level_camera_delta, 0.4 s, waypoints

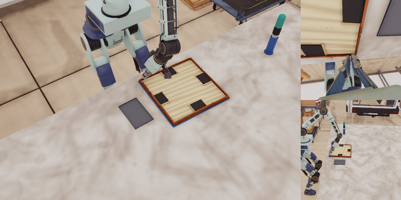R -33 1048 1004, -36 88 31, -66 0 -75, 6. Base. Camera 1099, -1 78 63, 100 1 0

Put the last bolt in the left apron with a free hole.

R501503500500500500499
